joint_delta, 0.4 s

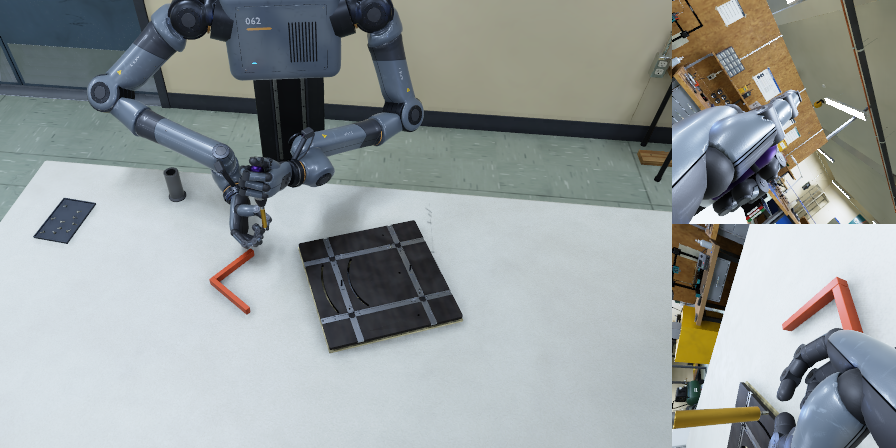R joints 13 56 -55 123 145 38 25, 492 -63 90, 59 81 6, 69 -45 -57, 2, tips 17 33 108, 25 60 109, 6 43 75, -13 41 66. L joints 10 22 -48 115 41 7 71, 481 -118 287, -5 -96 26, -98 -1 -21, 0, tips 69 -94 79, 25 -47 84, 6 -37 73, -13 -38 73. Torso joints 653. Base. Camera 1411 43 1087, -69 5 -73, 7 100 0

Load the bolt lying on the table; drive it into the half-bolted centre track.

R491510503506492493508501t500499500i500500500m500500500r500500499 L497506504505500499501500t498498500i500501498m500498496r500499497 B500500500
